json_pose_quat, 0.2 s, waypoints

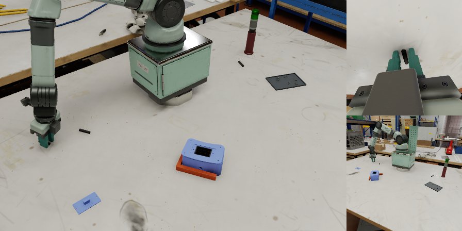R -26 -531 19, -22 -13 -97, 51 -86 0, 21. Camera 875 -688 816, -59 48 -65, 63 78 0
{"arm": {"position": [-0.026, -0.531, 0.019], "rotation": [0.034, 0.957, 0.261, -0.122], "gripper": 0.021}}

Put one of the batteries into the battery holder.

{"arm": {"position": [-0.026, -0.531, 0.017]}}
